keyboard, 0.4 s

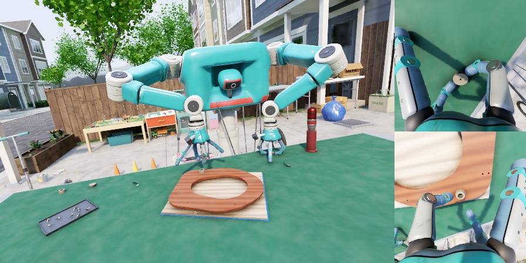R -22 308 748, 0 100 -1, -41 1 91, 38, tips 0 -26 123, 96 0 109, 0 25 123, -96 0 109. L 298 383 896, 0 100 0, -93 0 36, 28, tips 0 21 111, 96 0 109, 0 -20 111, -96 0 108. Base. Camera 382, -3 25 97, 99 12 0

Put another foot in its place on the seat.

L> x10 thumb 0 -2 0 middle 0 4 0
